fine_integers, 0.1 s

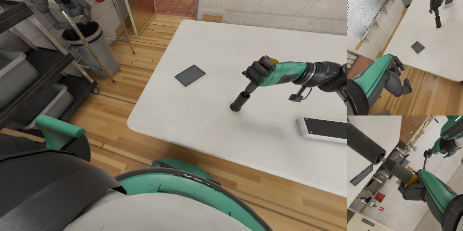R 527 -94 199, 64 77 -7, -77 63 -8, 0, tips 35 61 104, 20 35 71, 6 36 73, -9 32 68, -21 31 66. L 405 410 316, 0 0 -100, -76 65 0, 16, tips 17 -25 106, 17 -68 108, 6 -43 74, -10 -41 66, -21 -40 59. Base. Head 19 54. Camera 135 23 481, 42 19 -89, 32 -95 -5
52665,-9356,19868,-7698,14838,6076,0,3515,6058,10429,1984,3481,7109,559,3642,7262,-924,3212,6805,-2144,3150,6602,40515,41010,31588,13220,-28471,-6,1553,1699,-2521,10614,1703,-6822,10800,632,-4325,7429,-983,-4064,6592,-2091,-3956,5940,0,0,0,3250,9413

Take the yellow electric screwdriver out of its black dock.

52698,-9190,22795,-7776,14914,5955,0,3423,6369,10269,2056,4500,5920,550,4483,5507,-1024,4212,5055,-2073,4002,4773,40527,41039,31554,13217,-28468,-2,1555,1694,-2504,10614,1672,-6821,10790,630,-4327,7440,-987,-4063,6596,-2064,-3958,5950,22,11,5,3247,9414
